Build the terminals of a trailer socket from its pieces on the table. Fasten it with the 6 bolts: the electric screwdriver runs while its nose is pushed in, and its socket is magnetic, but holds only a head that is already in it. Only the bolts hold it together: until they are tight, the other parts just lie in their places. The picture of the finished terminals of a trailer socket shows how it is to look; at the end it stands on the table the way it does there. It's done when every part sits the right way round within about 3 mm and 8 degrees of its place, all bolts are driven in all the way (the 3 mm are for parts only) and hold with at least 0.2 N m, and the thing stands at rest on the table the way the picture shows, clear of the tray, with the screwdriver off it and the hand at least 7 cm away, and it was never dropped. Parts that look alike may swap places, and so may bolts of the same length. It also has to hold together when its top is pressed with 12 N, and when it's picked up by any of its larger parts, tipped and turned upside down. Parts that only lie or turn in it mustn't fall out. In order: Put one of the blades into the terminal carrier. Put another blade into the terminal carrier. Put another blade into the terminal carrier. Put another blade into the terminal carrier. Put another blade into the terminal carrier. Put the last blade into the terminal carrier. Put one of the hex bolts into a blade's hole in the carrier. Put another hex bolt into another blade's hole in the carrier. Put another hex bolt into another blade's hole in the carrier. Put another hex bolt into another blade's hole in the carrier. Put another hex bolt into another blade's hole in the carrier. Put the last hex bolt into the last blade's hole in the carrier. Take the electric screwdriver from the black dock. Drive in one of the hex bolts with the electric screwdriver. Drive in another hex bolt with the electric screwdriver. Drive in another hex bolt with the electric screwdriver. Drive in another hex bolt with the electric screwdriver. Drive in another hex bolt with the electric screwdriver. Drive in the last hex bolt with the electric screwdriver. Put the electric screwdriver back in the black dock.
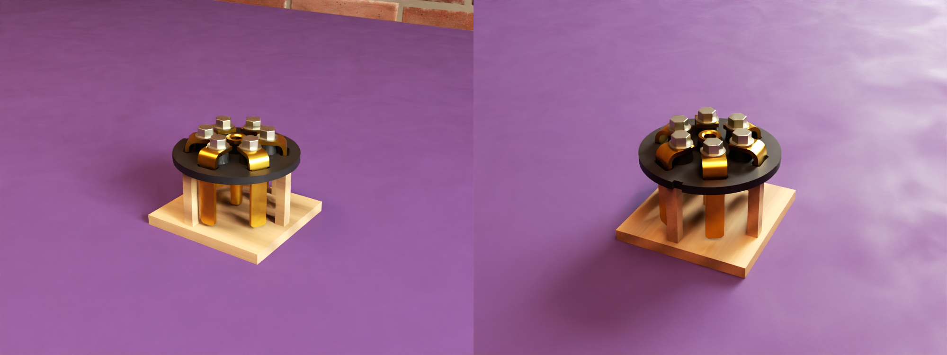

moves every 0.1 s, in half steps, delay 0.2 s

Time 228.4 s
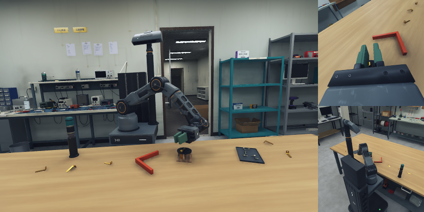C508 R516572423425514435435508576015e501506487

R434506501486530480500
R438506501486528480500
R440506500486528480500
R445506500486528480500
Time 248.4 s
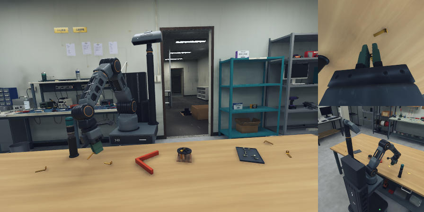C508 R428581421524597508576486436011e431478480

R577490507510522475500
R575490508510522475500
R574490507512524474500
R571490506511524472500
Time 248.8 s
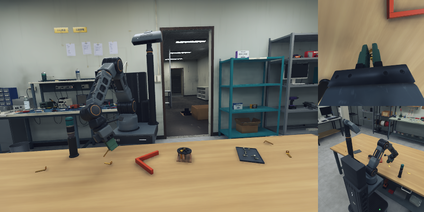C508 R445578423543590510561480423011e435477481

R572490507511524472500
R572490507510524475500
R571490506510524475500
R571488506512524474500
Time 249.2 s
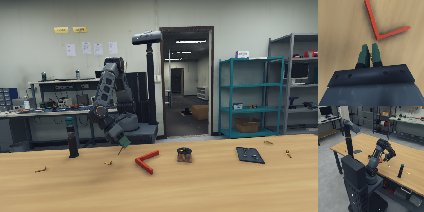C508 R461576425561579509542477412011e437477481

R573488505512522474500
R573488505510522475500
R574490507510524475500
R576488506512524474500
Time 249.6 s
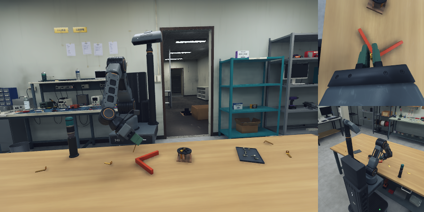C508 R477573426575566503523479405011e441477481

R578488505512524474500
R580488506510524475500
R588486507510524475500
R592486507510524475500
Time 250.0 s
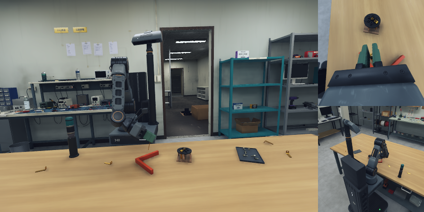C508 R494571428586551495503486401011e446477481

R589488506509522478500
R580490506508518480500
R564494505506512486500
R552496502505508491500
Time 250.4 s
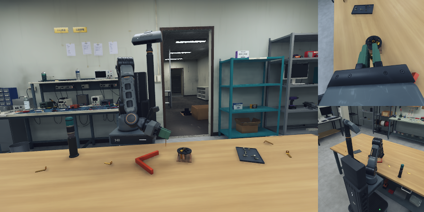C508 R513567429591537483484494401011e454477481

R538500500502506495500
R523504498
R512506497
R505504497502500499500
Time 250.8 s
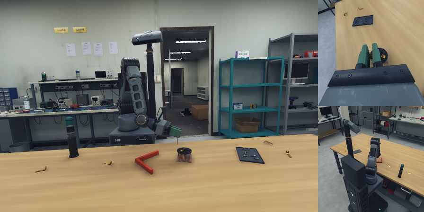C508 R525566430593530478477499403011e460479481

hold
hold
hold
hold
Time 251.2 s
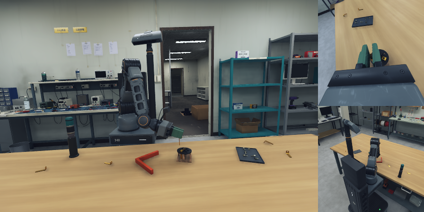C508 R526567430593530478477500403011e461480481

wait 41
R498502496
R496504491
R495506485
R493508481
R494512483502502499500
R497512488
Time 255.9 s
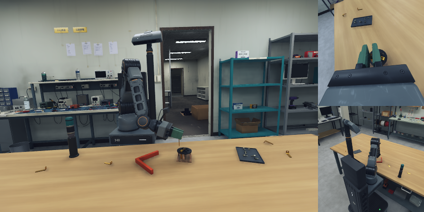C508 R526568428593530478477500403011e461481479

R498510496
R497506499
R498504501
R500502500
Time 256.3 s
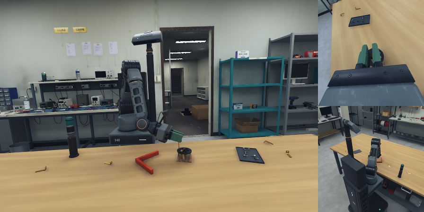C508 R525570425593530477476501403011e461483477

hold
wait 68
R500502500
hold
R500502500
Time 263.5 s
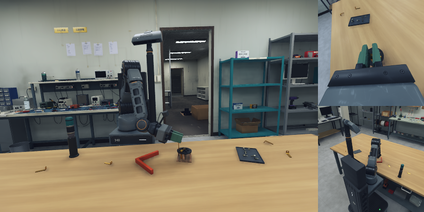C508 R525571425593530477476501403011e461483476

R500502500
R500504500
R500504500
R500504500
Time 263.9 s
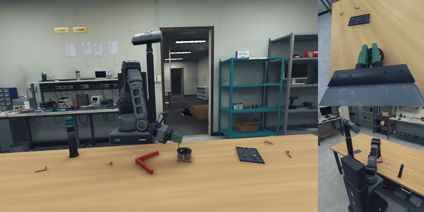C508 R525572425593530477476501403011e462483476

R500504500
R500506500
R500506500
R500508500
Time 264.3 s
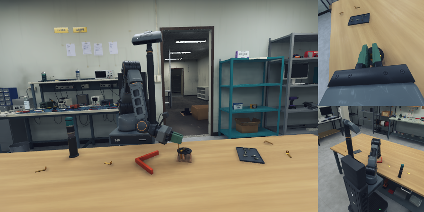C508 R525573425593530477476501403011e462484475

R500510500
R500510500
R500510500
R500510500
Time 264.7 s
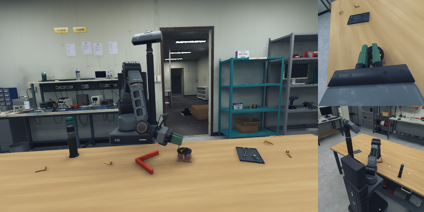C508 R525574425593530477476501403011e462485474

R499510498
R499510498
R498510501
R500510500
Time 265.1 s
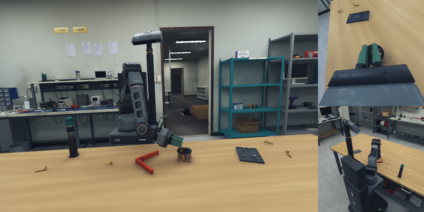C508 R525577425593530477476501403011e463486473

R500508500
R500506500
hold
R500502500
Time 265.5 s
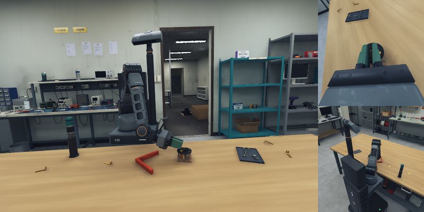C508 R525579425593530477476501403011e463488471

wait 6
R500500500500500500504
hold
hold
hold
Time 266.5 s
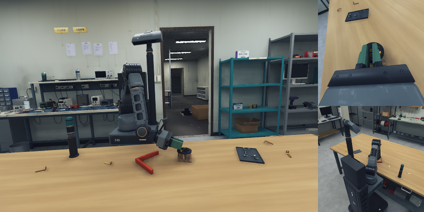C508 R525579425593530477476501403011e464488471

hold
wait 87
R498496501
R493486503
R484476503501500502500
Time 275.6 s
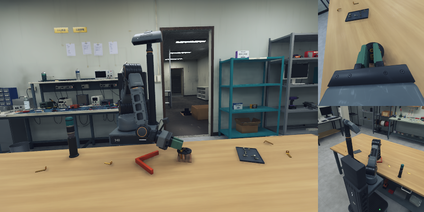C508 R525579425593530477476501403015e464488471

R469470500502502508500
R452474497506502517513
R435486494509502524500
R425500492510502531500
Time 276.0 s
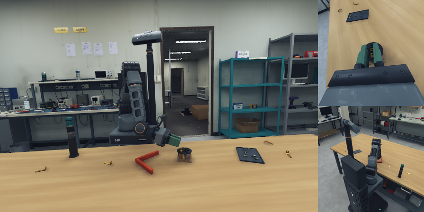C508 R521575425592532477475501403015e460484475

R427508491512504534500
R433512490512504534500
R436512491511504532500
R438514490511504532500
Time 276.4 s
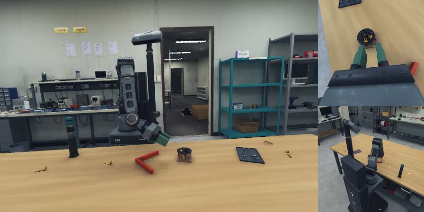C508 R506574424582553478473503404028e453478481

R440512491512502534500
R443512492512502534500
R443512492512504534500
R441512493512504534500
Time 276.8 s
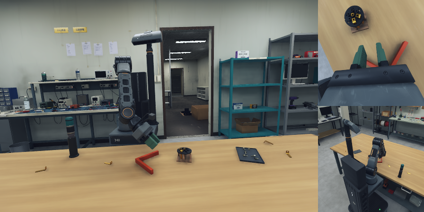C508 R493577422566573482470504405028e449475484

R443510492511504532500
R442510495511504532500
R441512493512502534500
R439512494512502534500
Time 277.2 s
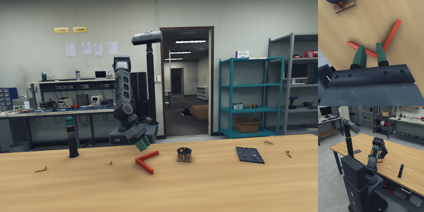C508 R480579420546588487466504406028e448475485

R438510492512504534500
R435510494512504534500
R432512493512504534500
R429514492511504532500
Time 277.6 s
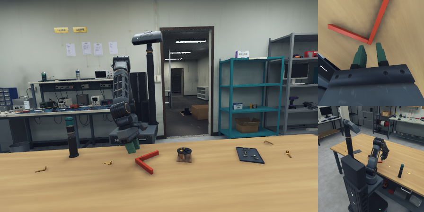C508 R467581418523597494463503407028e447475483

R432518493512502530500
R439522494510502526500
R454526496508502521500
R468530498505502515500
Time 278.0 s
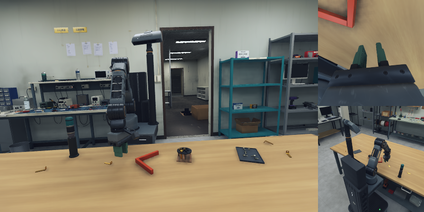C508 R452584416499600502460501408028e446478479

R484528499
R496520500
R501512502
R503508501
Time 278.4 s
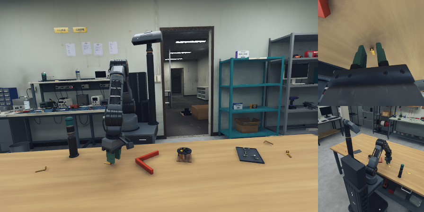C508 R444590415488599505459500409028e445482474

hold
hold
hold
hold
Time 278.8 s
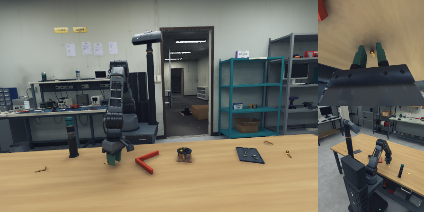C508 R445592416488599505459500409028e446483473

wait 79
R498502501500500500497
R498506501
R500508500500500500497
R500510500
R500508500500500500497
R500506500
